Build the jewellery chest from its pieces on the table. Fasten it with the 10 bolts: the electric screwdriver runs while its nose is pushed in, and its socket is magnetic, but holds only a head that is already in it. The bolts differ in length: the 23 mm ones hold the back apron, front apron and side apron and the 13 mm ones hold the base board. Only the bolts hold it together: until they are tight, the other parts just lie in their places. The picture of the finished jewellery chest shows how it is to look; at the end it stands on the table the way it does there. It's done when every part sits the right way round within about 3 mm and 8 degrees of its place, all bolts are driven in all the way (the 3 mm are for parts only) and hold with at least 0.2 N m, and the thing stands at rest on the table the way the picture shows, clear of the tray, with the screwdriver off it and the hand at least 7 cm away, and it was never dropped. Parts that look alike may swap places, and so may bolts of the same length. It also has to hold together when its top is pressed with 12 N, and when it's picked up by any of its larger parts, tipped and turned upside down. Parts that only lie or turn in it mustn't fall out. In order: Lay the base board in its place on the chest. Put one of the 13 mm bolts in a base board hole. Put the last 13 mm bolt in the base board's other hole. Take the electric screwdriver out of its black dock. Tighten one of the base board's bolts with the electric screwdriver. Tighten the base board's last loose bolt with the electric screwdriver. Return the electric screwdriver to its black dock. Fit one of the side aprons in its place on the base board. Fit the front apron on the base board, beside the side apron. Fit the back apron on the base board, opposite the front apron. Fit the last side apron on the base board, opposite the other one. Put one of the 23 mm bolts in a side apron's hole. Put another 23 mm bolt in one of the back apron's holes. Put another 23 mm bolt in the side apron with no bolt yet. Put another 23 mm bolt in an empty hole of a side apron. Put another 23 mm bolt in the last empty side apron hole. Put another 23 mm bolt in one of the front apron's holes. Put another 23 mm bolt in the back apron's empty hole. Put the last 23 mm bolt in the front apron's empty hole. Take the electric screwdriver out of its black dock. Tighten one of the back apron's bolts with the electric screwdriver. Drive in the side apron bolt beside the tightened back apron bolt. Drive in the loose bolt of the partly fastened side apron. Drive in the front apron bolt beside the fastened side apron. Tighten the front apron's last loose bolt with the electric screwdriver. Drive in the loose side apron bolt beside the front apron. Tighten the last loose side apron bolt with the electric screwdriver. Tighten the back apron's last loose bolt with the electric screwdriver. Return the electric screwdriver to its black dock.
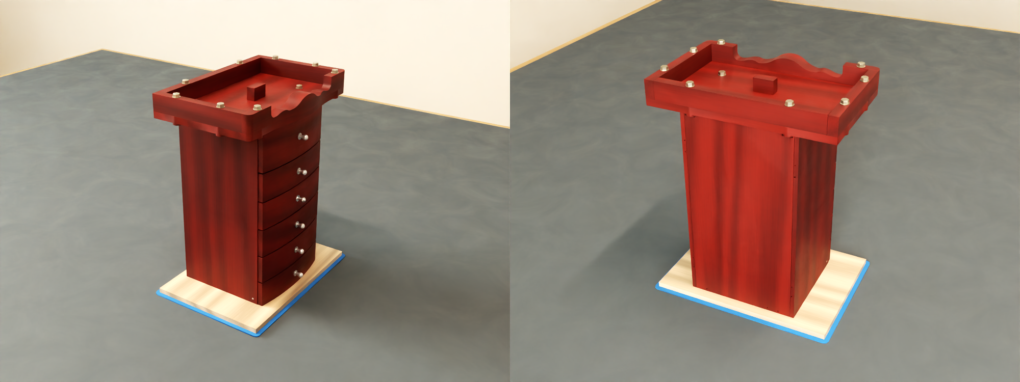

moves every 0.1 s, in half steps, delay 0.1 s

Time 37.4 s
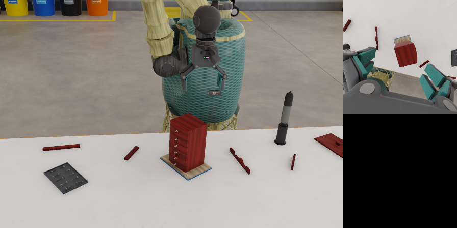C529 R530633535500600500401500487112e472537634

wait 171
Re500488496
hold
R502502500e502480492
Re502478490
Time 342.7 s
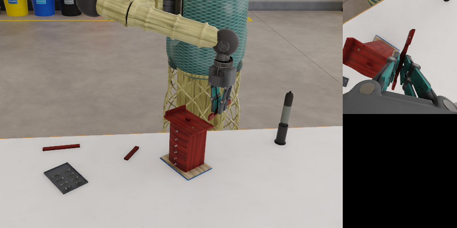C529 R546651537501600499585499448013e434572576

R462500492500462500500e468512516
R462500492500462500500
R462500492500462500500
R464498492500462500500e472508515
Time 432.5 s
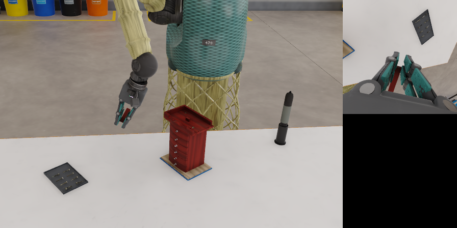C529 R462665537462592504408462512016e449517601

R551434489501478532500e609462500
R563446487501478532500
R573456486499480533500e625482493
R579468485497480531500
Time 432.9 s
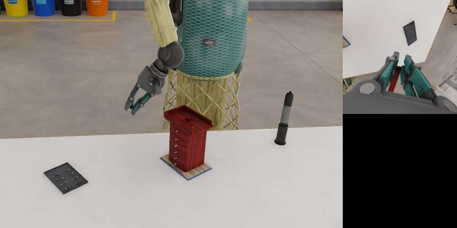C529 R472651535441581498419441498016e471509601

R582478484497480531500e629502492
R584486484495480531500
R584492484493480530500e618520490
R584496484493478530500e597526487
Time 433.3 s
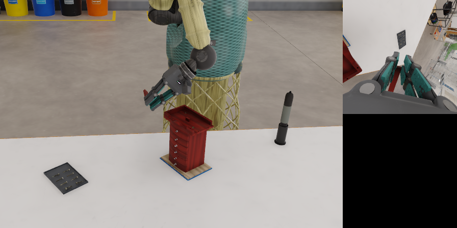C529 R490646532425565486436424488016e500509600

R584498484493478530500e576534479
R582498484491480528500e552540473
R584498484489480528500e539546467
R584500484487478529500e534554464
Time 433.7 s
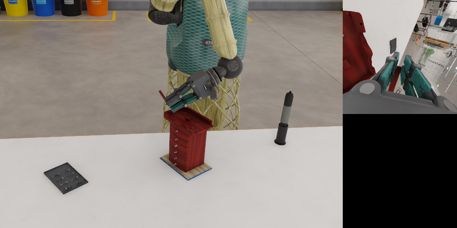C529 R508645528417547471456412485016e516516595

R584502482487478529500e534558462
R584504482487478529500e534564462
R582508484484478527500e541566467
R582516484482478525500e543572464
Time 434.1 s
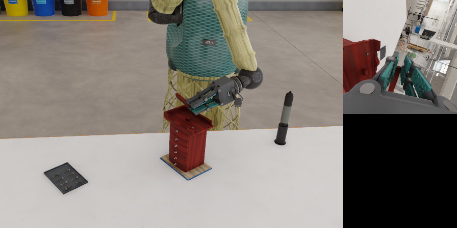C529 R527645524415526454477403488016e524528587

R575528485484480525500e551576469
R551550489485484521500
R527566493488486514500e551576479
R512560498493492509500e509568468
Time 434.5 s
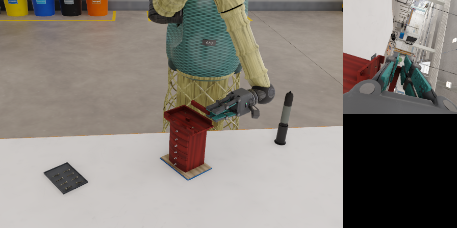C529 R542651521420505441495400497016e535544582

R500548498e480556465
R494536499500498500500
R498524500
R502510502
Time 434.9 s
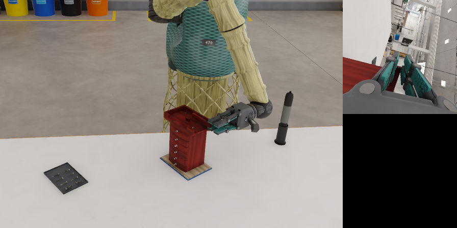C529 R543662521422500438499400500016e535556576

hold
hold
hold
hold
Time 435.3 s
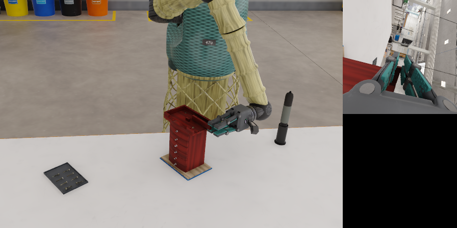C529 R543664521422500437499400500016e536557575

hold
hold
hold
hold
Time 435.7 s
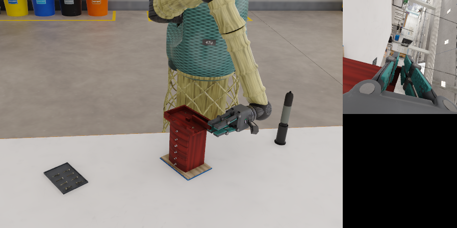C529 R543664521422500437499400500016e536557575

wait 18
R500502502
hold
R500502500e493506497
R500502500
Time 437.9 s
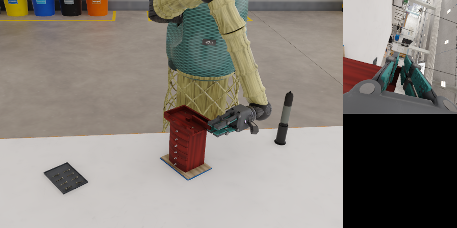C529 R543664521422500437499400500016e536557575

R498504500
hold
R500502502
hold
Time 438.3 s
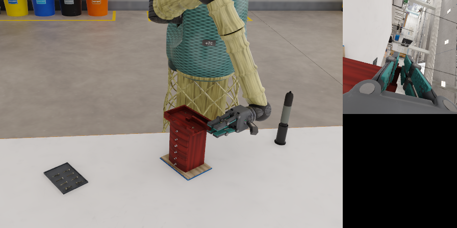C529 R543665521422500437499400500016e535558575

R500502500
R500502500
hold
hold
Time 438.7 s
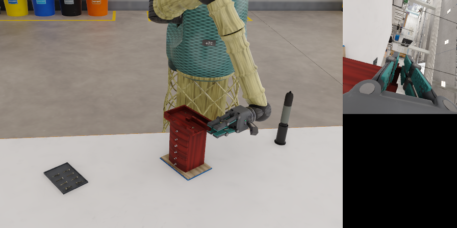C529 R543665521422500437499400500016e535558575

hold
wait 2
R500500500500500500514
R500500500500500500511
hold
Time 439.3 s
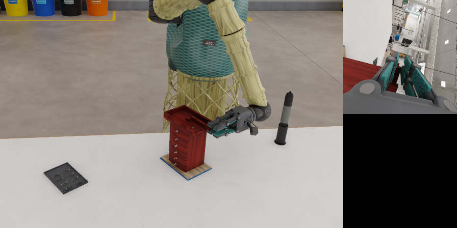C529 R543665521422500437499400500023e535558575

hold
hold
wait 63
R507496507504500497500
R517490515507500493493
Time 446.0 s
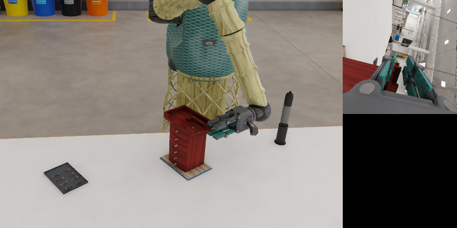C529 R543665521422500437499400500027e535558575

R519480515512500486500
R512472510518500477500
R503468506522502472500e423444499
R500468502524502472500
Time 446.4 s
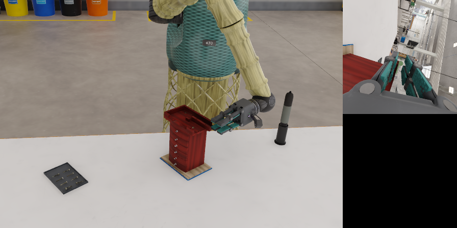C529 R547662524423514438489401491020e530551576

R500470500524500472500
R500468500523500470500
R498468502523500470500e401464505
R494468501524500472500
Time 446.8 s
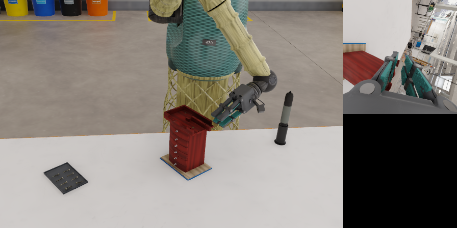C529 R547655524429541443468409475020e512540577

R488472502524500472500
R486472502524500472500
R481476505523500470500e390490507
R475482508523500470500
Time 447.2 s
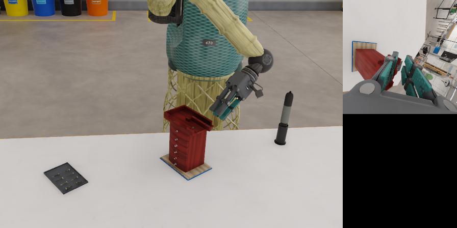C529 R545648525440564452450423460020e491534578

R469490507524500472500
R467498510524500472500e390518511
R469502511524500472500
R467504512524500472500
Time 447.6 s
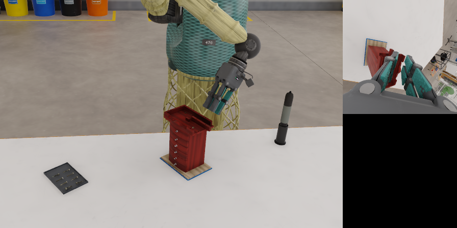C529 R539646527456582464436443448020e467535580

R469506509523500470500e396538512
R471512509524500472500
R477522506524500472500
R485530505524500472500
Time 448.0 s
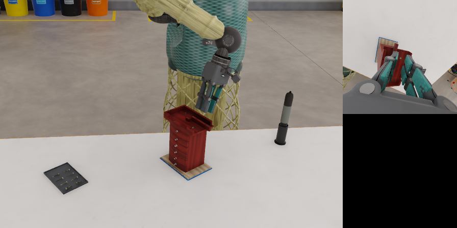C529 R533647529475595480426468441020e446543583

R495534505522500472500e439564500
R500536502520500474500
R500532502515500481500
R500526502509500490500
